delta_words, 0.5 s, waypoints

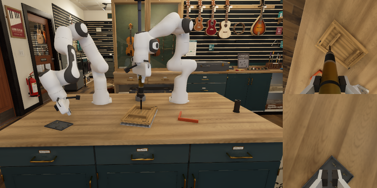R -466 379 957, 33 93 13, 36 1 -93, 7. L -3 177 986, -1 100 -1, -42 0 91, 31. Camera 463, 0 26 97, 100 1 0

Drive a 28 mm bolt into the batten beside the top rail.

R left 54 down 18 near 25 tipnear 15 ccw 44 tipleft 13 open 1 L up 1 close 31
